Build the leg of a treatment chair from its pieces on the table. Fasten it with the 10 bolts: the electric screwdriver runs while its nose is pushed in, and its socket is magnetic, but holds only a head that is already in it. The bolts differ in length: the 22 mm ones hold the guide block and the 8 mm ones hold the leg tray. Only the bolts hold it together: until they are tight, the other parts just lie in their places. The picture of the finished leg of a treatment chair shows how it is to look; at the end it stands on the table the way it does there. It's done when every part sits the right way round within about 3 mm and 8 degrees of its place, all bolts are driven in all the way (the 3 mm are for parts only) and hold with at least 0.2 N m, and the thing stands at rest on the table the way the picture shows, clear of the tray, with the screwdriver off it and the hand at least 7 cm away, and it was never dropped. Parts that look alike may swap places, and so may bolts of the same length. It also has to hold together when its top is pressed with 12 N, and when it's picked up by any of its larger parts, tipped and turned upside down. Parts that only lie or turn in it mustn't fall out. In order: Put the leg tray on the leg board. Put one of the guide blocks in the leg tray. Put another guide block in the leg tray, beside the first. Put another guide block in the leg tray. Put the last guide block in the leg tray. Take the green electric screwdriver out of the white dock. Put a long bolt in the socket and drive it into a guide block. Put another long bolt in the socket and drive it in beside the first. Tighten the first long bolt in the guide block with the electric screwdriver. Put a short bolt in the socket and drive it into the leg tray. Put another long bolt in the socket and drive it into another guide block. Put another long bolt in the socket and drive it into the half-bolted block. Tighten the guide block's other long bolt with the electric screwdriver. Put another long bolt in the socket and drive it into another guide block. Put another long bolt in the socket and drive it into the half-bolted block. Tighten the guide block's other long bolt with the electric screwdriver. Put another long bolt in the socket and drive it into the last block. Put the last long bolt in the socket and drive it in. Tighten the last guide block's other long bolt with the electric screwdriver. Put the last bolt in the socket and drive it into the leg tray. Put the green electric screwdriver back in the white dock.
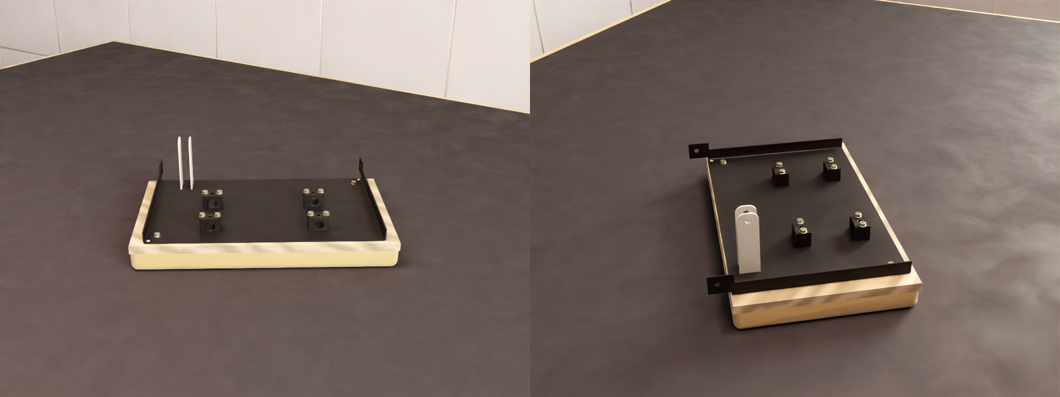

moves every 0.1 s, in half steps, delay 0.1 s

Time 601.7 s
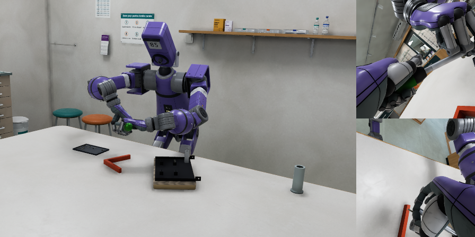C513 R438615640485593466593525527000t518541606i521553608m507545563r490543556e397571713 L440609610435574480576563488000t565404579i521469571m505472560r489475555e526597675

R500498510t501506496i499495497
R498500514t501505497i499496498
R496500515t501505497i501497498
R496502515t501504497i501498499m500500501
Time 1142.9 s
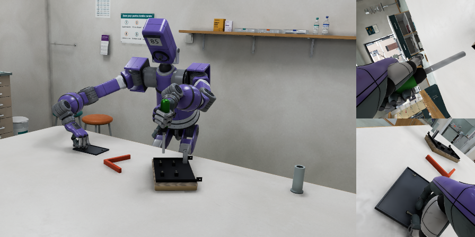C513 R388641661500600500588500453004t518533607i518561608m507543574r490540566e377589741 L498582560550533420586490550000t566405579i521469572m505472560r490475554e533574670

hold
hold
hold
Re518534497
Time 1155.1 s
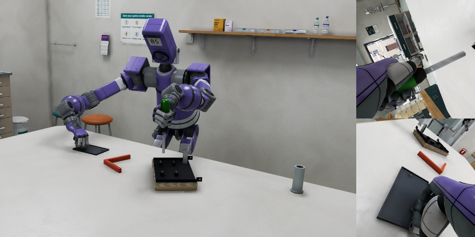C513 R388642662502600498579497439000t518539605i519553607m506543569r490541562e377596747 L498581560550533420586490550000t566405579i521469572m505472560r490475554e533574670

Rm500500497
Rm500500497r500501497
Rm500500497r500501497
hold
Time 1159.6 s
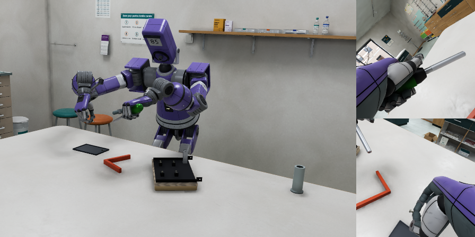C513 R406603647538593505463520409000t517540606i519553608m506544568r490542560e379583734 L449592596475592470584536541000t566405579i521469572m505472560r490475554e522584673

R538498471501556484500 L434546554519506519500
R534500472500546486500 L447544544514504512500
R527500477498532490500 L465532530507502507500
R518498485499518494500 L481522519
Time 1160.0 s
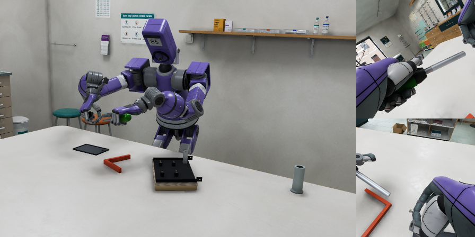C513 R413602640547587490436526428000t517540606i519553608m506544568r490542560e384585729 L436602606464592483581540543000t566405579i521469572m505472560r490475554e519592676

R511498492 L493510509
R504498497500502500500 L498502502500502500500
hold
hold
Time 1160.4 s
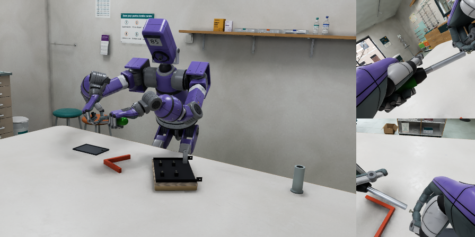C513 R415602639548587487432527432000t517540606i519553608m506544568r490542560e385585728 L434604608463591484581540543000t566405579i521469572m505472560r490475554e519593677

hold
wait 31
Ri501497498m500500501
R501498496t500506497i501493495
R503498493t501511494i502489492m500500499r500500499
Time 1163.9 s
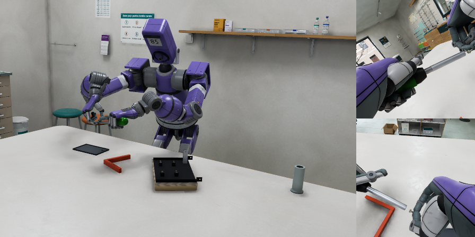C513 R415602639548587487432527432000t517540606i519553607m506544568r490542560e385584727 L434604608463591484581540542000t566405579i521469572m505472560r490475554e519593677

R505496491t502513492i503487490m500500497r500501498
R505496493r500501497
R507496493m500500497
R507496493m500501498r500501498
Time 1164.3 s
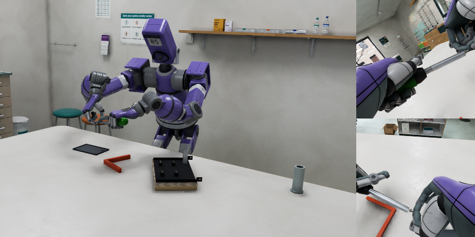C513 R416601637548587487432527432000t517541606i519553607m506544566r490542558e386584726 L434604608463591484581540542000t566405579i521469572m505472560r490475554e519593677

R509496490m500501498
R510496490 L498498502500500498500
R510496490m500501499r500500499
R511496492t503512493
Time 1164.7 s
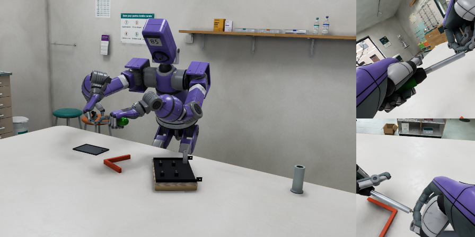C513 R417601636548587487432527432000t516541605i519553607m506545563r490543556e388583724 L435604607463592484581540543000t566405579i521469572m505472560r490475554e519592676

R513496492
R513496492
R515496491i503486490
R514496489
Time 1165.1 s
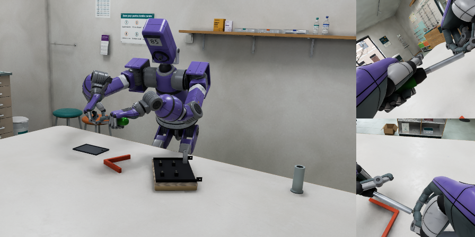C513 R418601635548587487432527432000t516541605i519553607m506545563r490543556e389583723 L435604607463592484581540543000t565405579i521469572m505472560r489475554e519592676

hold
hold
R504496499
R501496504
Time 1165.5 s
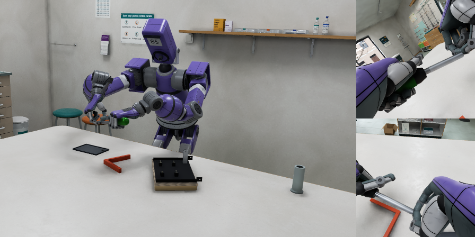C513 R419601634548587487432527432000t517540606i519552607m506545563r490543556e389583723 L435604607463592484581540543000t565405579i521469572m505472560r489475554e519592676

R497498507t502513492
R495500507e490498510
R497502505
hold
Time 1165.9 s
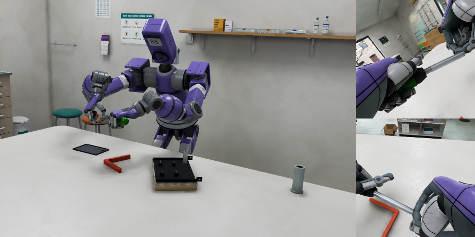C513 R418601635548587487432527432000t517540606i519552607m506545563r490543556e387583724 L434604608463592484581540543000t565405579i521469572m505472560r489475554e519592677

hold
R502498500
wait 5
R502500500t501507496i501493495
Rt500500499i500499500
Rt500499500i500501500
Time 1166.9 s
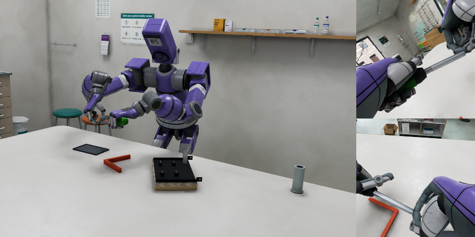C513 R418601635548587487432527432000t517540606i519552607m506545563r490543556e387583725 L434604608463592484581540543000t566405579i521469572m505472560r489475554e519592677

Rt500498500i500502500
Rt500497500i500503500
Rt500497500i500503500
Rt500494500i499509500m500499504r500498504
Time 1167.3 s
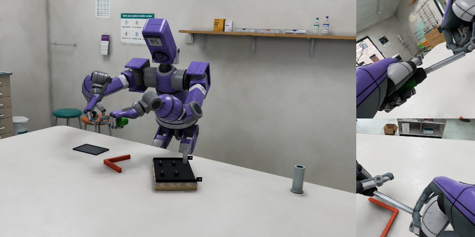C513 R418601636548587487432527432000t517538606i519554607m506545563r490543556e387583725 L434604608463592484581540543000t566405579i521469572m505472560r489475554e519592677

Ri498510500m500498507r500499505
Ri498507500m500498508r500499505
Ri499501500m500500506r500499505
R498498502i500498500m500500504r500499505
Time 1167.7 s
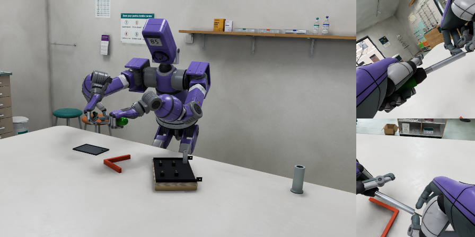C513 R418601635548587487432527432006t517533606i518564607m506543571r490542561e387583724 L434604608464592483581540543000t566405579i521469572m505472560r490475554e519593677

R496498503r500499504
R492496503
R491490506
R491486506
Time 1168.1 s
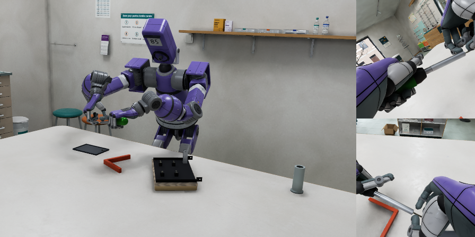C513 R417600636548587487432527432006t517532606i518562607m506543573r490540566e387582725 L434604608464592483581540543000t566405579i521469572m505472560r490475554e519593677

R492486503
R494492501
R496496501
hold
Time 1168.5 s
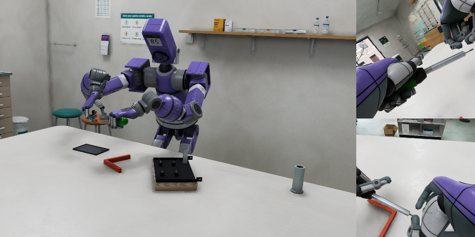C513 R415598636548587487432527432006t517532606i518562607m506543573r490540566e386582725 L434604608464592483581540543000t566405579i521469572m505472560r490475554e519593677

hold
hold
hold
hold
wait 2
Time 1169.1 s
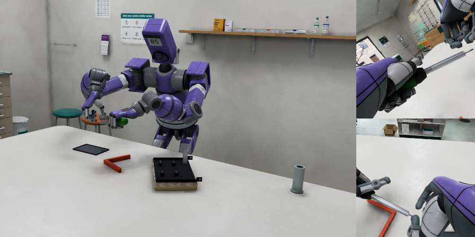C513 R415598637548587487432527432006t517532606i518562607m506543573r490540566e386582725 L434604608464592483581540543000t566405579i521469572m505472560r490475554e519593677

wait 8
R500500502500498500500 L502498500
R499498504501492504500 L504496497
R495500509499482508500t500499500 L510486490
R494506515499464516500 L519468483497498496500
R494514523498448525500 L530448475490496491500
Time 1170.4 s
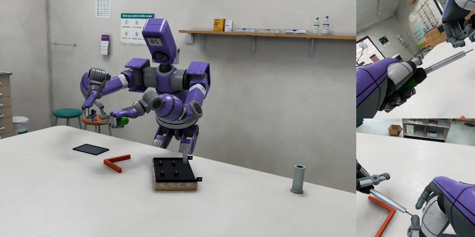C513 R414599638544590493441523423006t517532606i518562607m506543573r490540566e385581726 L436601606464592482581540543000t566405579i521469572m505472560r490475554e519591676

R495520529495438529500 L543434468485496486500
R496528535491434530500 L556426462478494479500
R497536539487434529500e469512544 L568430456473492474500
R497542539484434525500 L573440453473492472500
